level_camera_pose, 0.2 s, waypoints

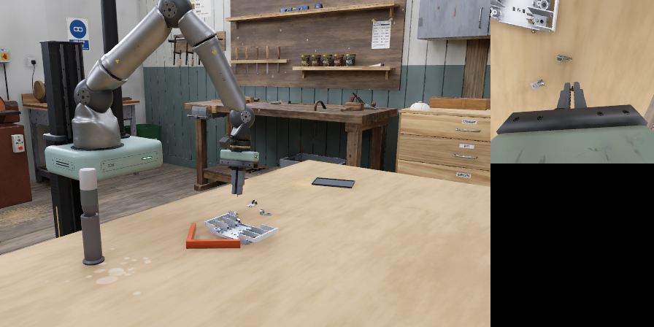R -26 366 1278, -7 98 -16, -90 0 43, 6. Base. Camera 430, 0 22 98, 100 0 0
R494592569493598484410500543006 B500500500

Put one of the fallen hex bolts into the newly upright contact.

R499593575503600504416500554004
